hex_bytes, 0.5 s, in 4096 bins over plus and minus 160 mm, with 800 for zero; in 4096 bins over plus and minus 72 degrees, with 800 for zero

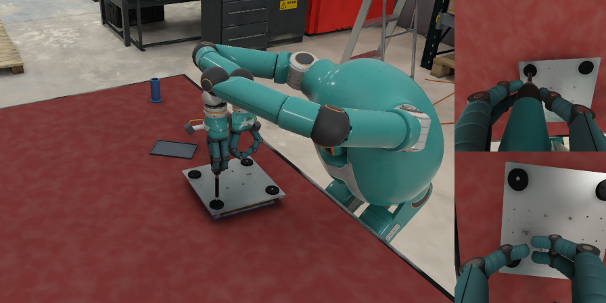R 72 808 1311, 9 98 -16, -83 -1 -56, 1, tips 0 -10 129, 12 9 130, -12 9 130. L -14 732 1152, 2 100 -1, -32 2 95, 22, tips 0 20 145, 12 -18 146, -12 -21 146. Base. Camera 913, 1 52 86, 100 -2 0

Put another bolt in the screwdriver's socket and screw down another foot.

8027D598582970372FEF78007F17FF8008187FD80080C8018057F8846800800800F1C800800800800800800800800800800800800
